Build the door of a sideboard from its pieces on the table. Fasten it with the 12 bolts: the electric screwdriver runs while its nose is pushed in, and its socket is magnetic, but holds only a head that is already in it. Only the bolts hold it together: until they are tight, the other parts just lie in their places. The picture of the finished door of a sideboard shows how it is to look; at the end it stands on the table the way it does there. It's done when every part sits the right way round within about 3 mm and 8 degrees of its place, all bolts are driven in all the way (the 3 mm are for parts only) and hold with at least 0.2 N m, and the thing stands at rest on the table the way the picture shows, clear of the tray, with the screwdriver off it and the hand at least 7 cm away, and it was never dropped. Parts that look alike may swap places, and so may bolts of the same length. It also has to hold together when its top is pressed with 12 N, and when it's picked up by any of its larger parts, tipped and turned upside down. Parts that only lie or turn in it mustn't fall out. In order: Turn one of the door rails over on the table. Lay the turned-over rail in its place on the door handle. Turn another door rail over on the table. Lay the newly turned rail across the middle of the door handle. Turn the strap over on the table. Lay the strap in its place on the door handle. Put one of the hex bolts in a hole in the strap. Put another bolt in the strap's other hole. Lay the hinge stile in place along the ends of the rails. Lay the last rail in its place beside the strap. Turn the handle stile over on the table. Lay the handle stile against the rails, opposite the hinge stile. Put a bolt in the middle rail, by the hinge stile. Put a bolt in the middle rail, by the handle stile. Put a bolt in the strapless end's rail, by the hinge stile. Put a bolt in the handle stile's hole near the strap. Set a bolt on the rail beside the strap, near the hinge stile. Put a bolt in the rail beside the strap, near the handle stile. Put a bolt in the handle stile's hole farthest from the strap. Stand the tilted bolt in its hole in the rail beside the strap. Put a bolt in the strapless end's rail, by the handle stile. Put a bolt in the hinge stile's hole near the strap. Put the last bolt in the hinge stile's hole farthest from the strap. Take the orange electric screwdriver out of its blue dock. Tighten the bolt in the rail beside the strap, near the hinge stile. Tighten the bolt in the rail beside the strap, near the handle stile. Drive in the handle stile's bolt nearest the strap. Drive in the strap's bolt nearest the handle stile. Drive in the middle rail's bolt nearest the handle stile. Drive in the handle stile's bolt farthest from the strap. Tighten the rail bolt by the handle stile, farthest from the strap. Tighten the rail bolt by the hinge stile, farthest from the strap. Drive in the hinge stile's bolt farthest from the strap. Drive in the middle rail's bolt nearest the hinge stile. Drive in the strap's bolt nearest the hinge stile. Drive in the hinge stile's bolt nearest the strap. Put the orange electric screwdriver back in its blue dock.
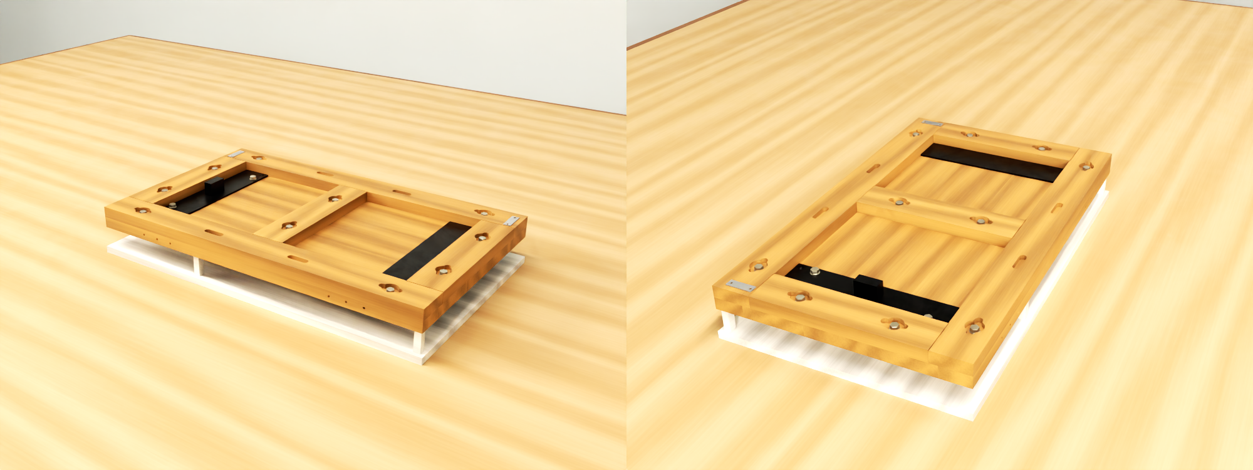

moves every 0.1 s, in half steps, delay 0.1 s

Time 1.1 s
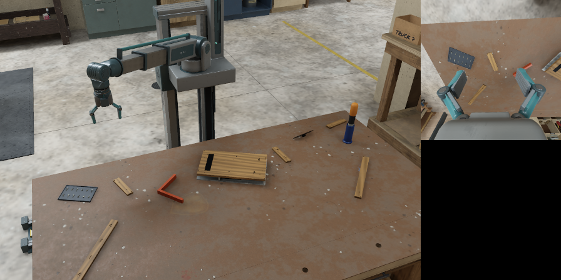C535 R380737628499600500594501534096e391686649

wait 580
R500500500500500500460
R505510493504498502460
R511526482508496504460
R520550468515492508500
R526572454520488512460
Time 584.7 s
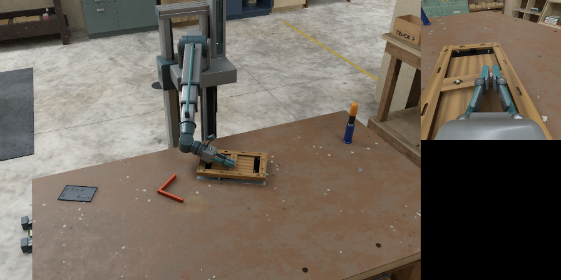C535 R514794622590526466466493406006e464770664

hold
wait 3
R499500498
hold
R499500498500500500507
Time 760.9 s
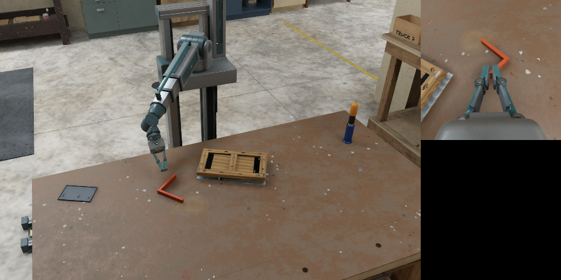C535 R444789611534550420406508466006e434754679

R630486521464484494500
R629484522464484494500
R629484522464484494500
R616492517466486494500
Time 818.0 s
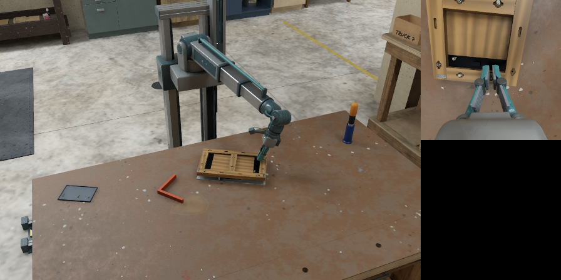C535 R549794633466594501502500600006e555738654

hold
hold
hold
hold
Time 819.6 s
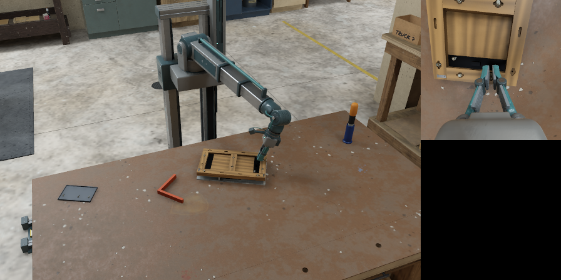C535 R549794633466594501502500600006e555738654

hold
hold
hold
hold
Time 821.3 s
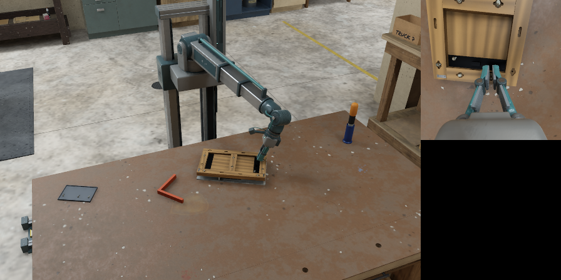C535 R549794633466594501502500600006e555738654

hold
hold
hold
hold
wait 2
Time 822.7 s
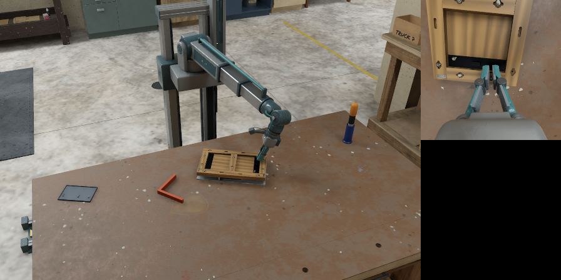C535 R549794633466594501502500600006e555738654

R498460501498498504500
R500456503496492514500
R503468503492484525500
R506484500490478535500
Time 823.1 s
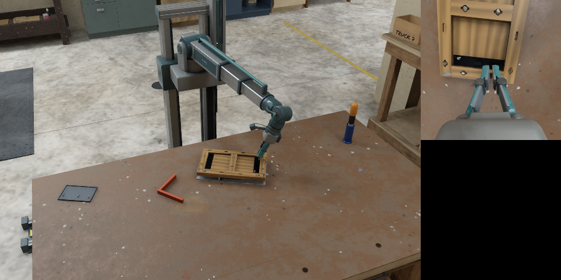C535 R549788633462593498499502600006e556734655

R507492499488476539500
R507494499487476540500
R507494499487474540500
R507496502487474540500
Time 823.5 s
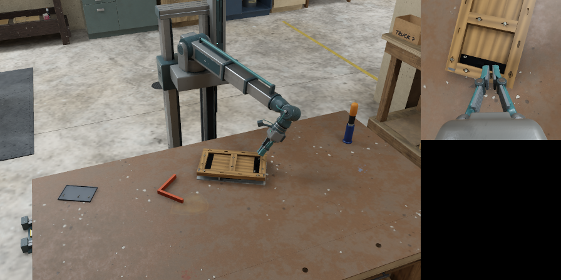C535 R551787633444582486485507599006e566737660

R507496502488474539500
R507496502488476539500
R507494502488476539500
R507494502487476540500
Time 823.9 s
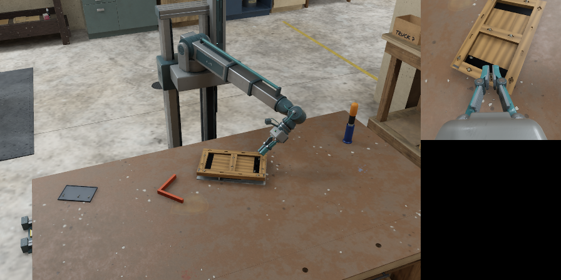C535 R552786633430566471468508595006e574744668

R508492501487474540500
R508494501487474540500
R508494501488474539500
R508494504488474539500
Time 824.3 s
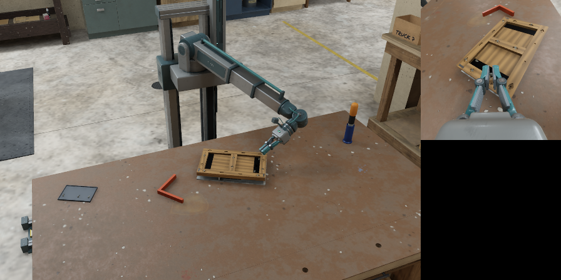C535 R553785634423545456453506588006e579753675

R508496504488474539500
R511506504487476537500
R510518502487478534500
R507534502492484525500
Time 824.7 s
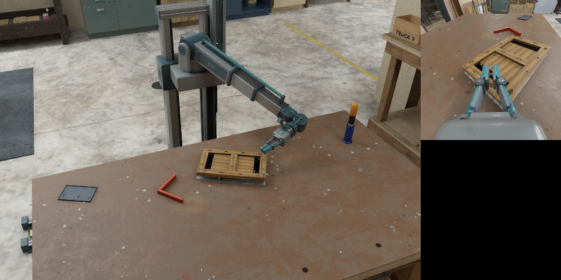C535 R555785634422524442440500580006e581763683

R504542502496490514500
R503536500
hold
R500506500500500500500
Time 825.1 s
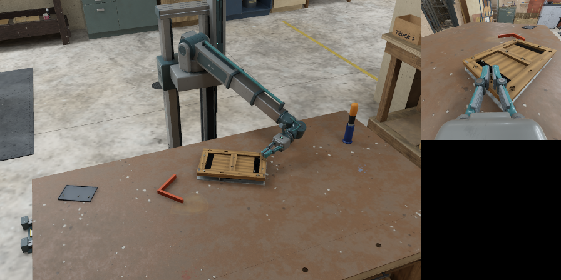C535 R556791635424516437435497576006e581774686

hold
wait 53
R500504500
R500508503
R500512506497500500500
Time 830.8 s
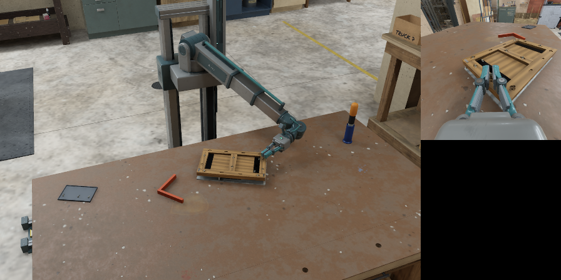C535 R556791635424516437436497576006e581774686

R500514506
R500510503
R500506500
hold
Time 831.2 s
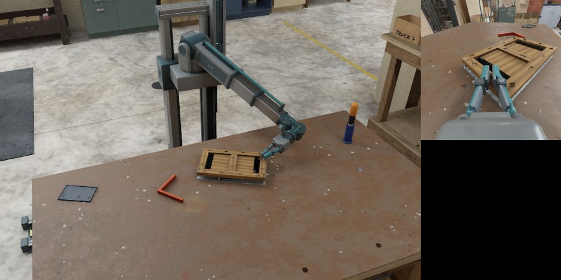C535 R556793635424515436435498576006e581776687

hold
hold
hold
hold
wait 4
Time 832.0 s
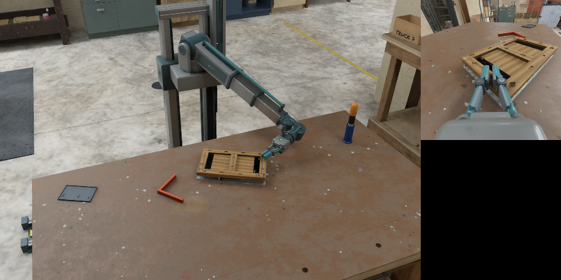C535 R556794635424515436436498576006e581776687

hold
hold
hold
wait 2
R500502500
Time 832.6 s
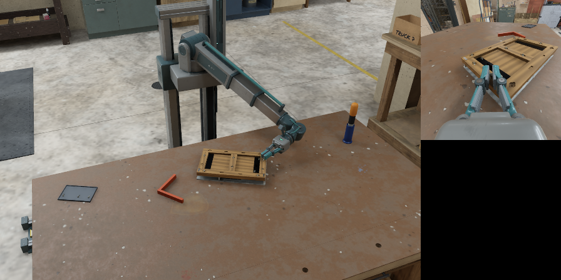C535 R556794635424515436436498576006e581776687

R500504497
hold
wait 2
R500504497
hold
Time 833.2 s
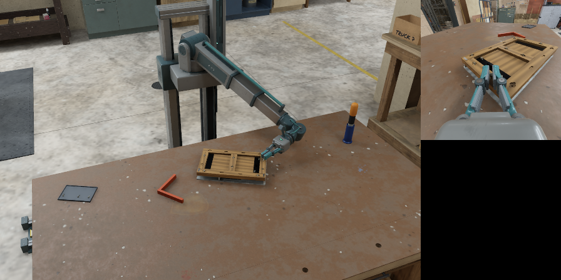C535 R556794635424515437436498577006e581777687

hold
hold
hold
hold
hold
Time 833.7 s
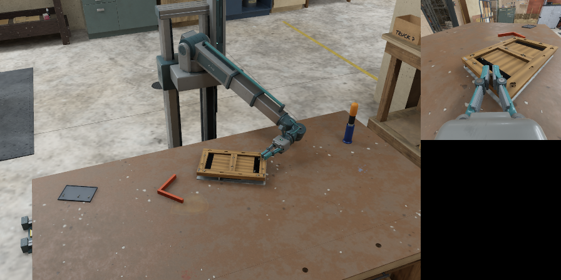C535 R556794635424514437436498577006e581777687

hold
hold
hold
hold
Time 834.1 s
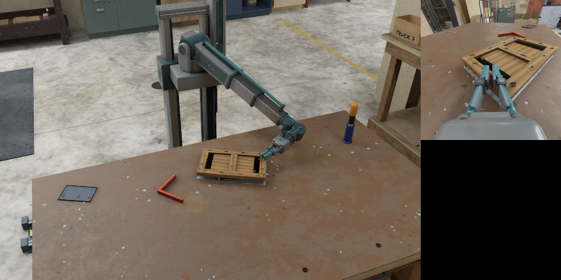C535 R556794635424515437436498577006e581777687

hold
hold
hold
R500506500
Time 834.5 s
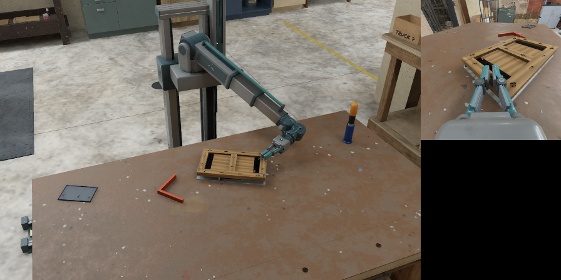C535 R556794635424515437436498577006e581777687

hold
hold
hold
hold
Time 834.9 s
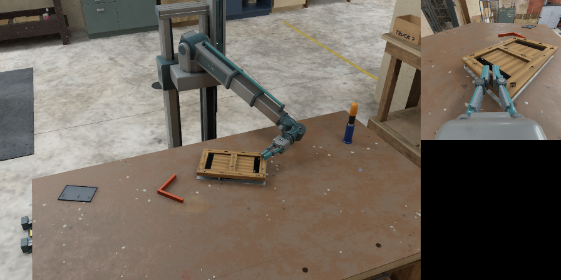C535 R556794635424514436436498576006e581777687

hold
hold
hold
hold
hold
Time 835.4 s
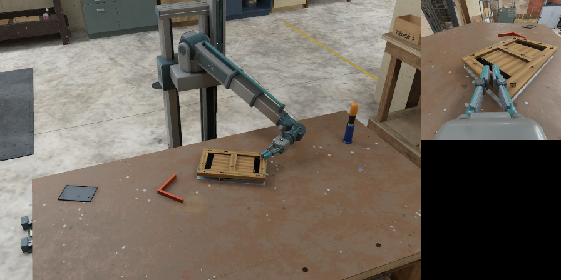C535 R556794635424514436436498576006e581777687

hold
hold
hold
hold
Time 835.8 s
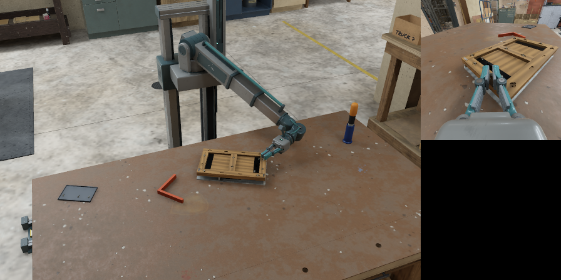C535 R556794635424514436436498576006e581777687

hold
hold
hold
hold
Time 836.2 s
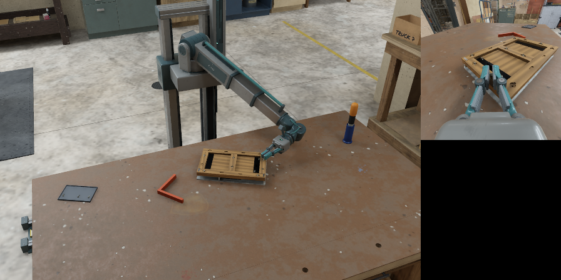C535 R556794635424514436436498576006e581777687

R501504502
hold
R503504503
hold
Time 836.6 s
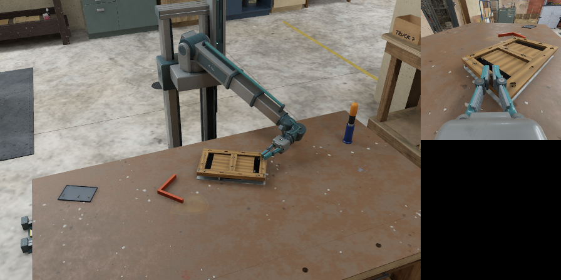C535 R556794635424514436435498576006e581777687

hold
hold
hold
hold
R500504500
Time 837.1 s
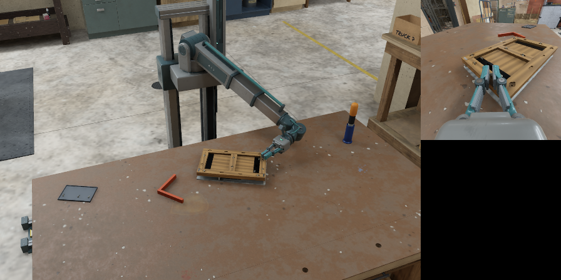C535 R556794635424514436436498576006e581777687

hold
hold
hold
hold
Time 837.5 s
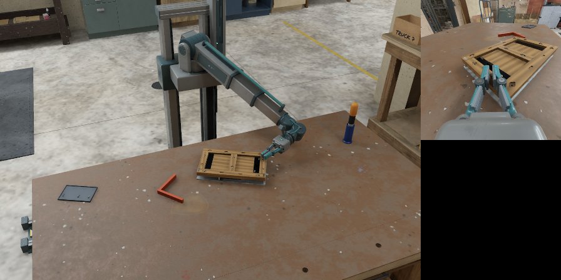C535 R556794635424514436436498576006e581777687

hold
hold
hold
hold
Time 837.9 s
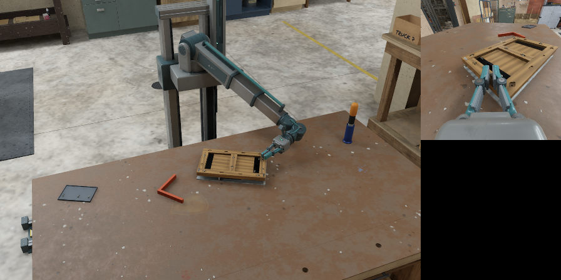C535 R556794635424514436436498576006e581777687

hold
hold
R500504497
hold
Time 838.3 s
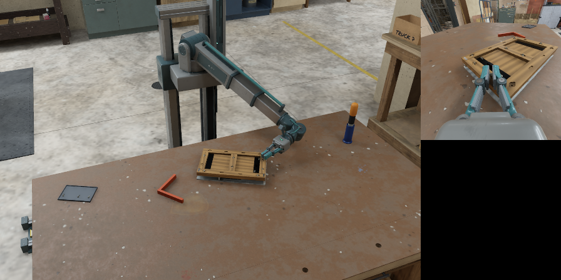C535 R556794635424514436436498576006e581777687

hold
hold
hold
hold
hold
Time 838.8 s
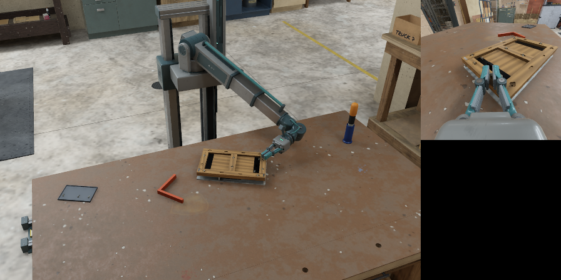C535 R556794635424515437436498577006e581777687

hold
hold
hold
hold
hold
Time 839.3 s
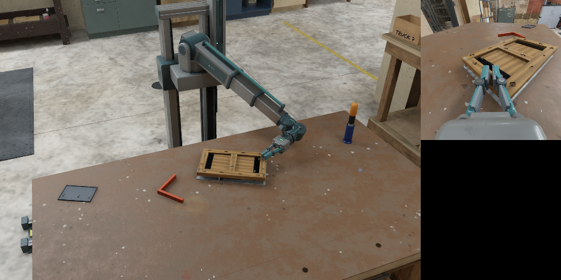C535 R556794635424515437436498577006e581777687

hold
hold
hold
hold
hold
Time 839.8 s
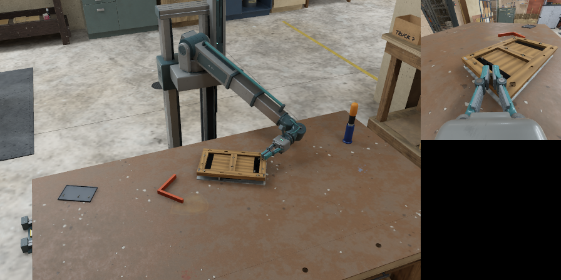C535 R556794635424515437436498577006e581777687

R500506497
hold
hold
hold
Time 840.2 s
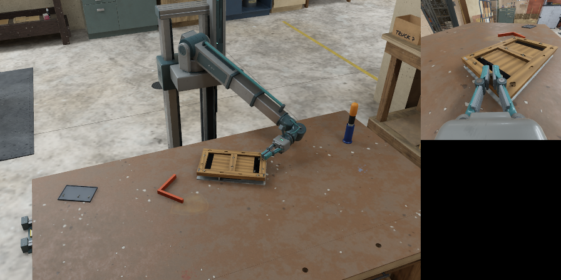C535 R556794635424514437436498577006e581777687

hold
hold
hold
hold
hold
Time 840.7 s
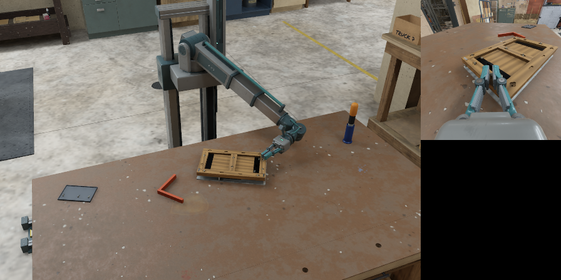C535 R556794635424514437436498577006e581777687

hold
hold
hold
hold
hold
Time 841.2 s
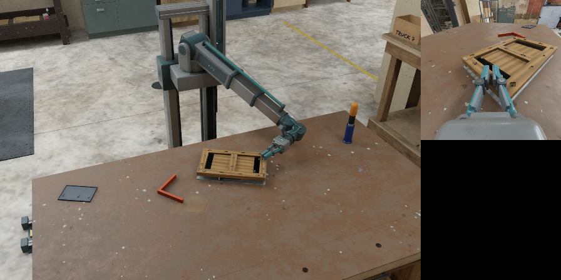C535 R556794635424514437436498577006e581777687

hold
hold
hold
hold
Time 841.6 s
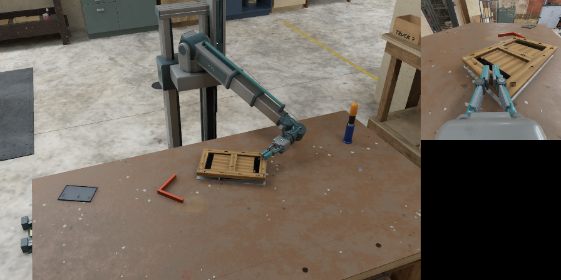C535 R556794635424514437436498577006e581777687

hold
hold
R499506498
hold
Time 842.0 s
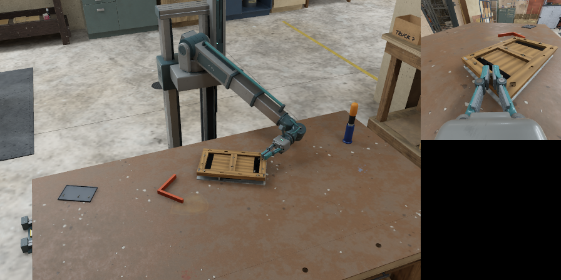C535 R556794635424514437436498577006e581777687

hold
hold
hold
hold
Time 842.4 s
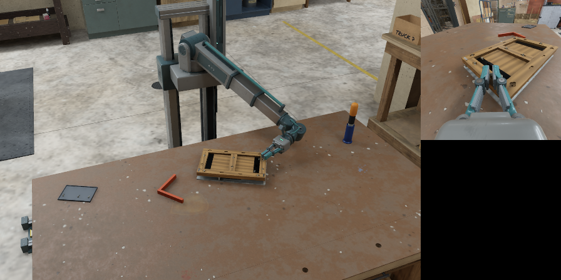C535 R556794635424514436436498576006e581777687

hold
hold
hold
hold
hold
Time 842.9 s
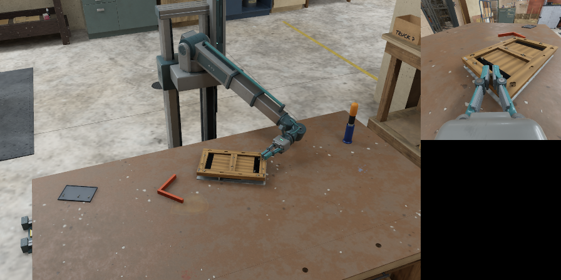C535 R556794635424514436436498576006e581777687

hold
hold
hold
hold
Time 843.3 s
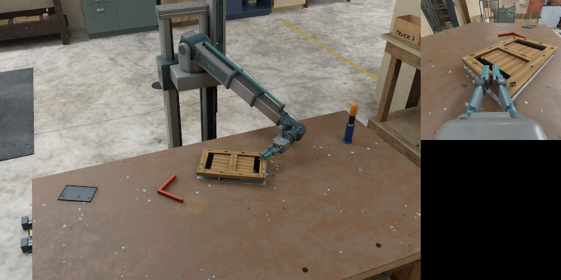C535 R556794635424514436436498576006e581777687

hold
R500504497
R502504496
hold
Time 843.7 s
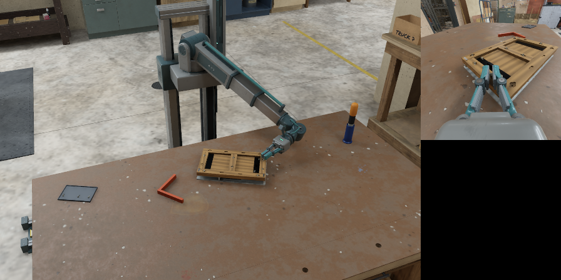C535 R556794635424514436436498576006e581777687

hold
hold
hold
hold
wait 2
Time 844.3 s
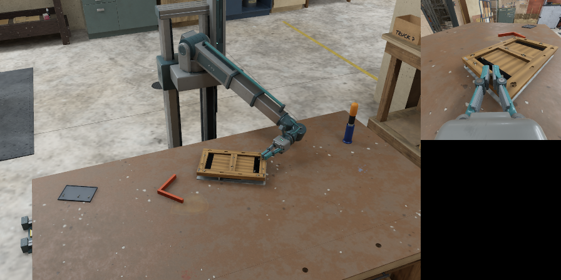C535 R556794635424514437436498577006e581777687

hold
hold
hold
hold
hold
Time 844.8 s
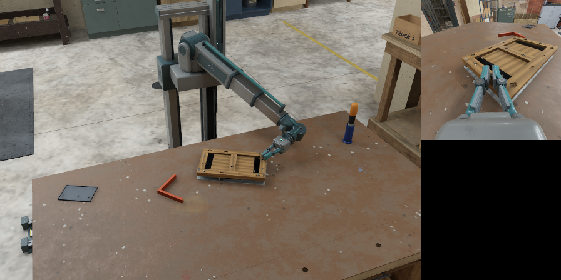C535 R556794635424514437436498577006e581777687

hold
hold
hold
R499506498
R497506500
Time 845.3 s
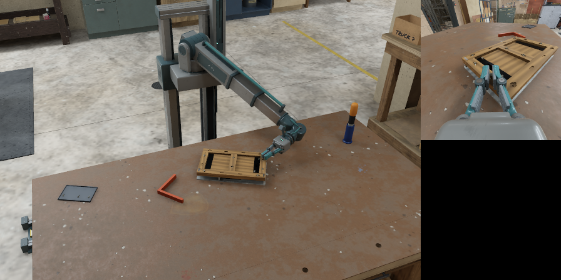C535 R556794635424514437436498577006e581777687

R497508500
hold
hold
hold
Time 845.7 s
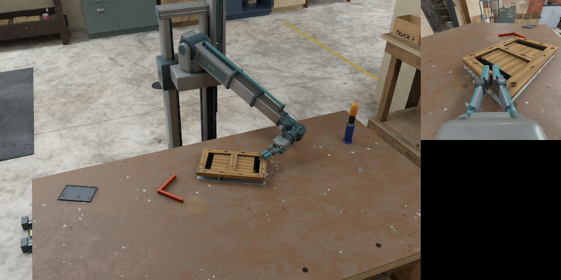C535 R556794635424514436435498576006e581777687

hold
hold
hold
hold
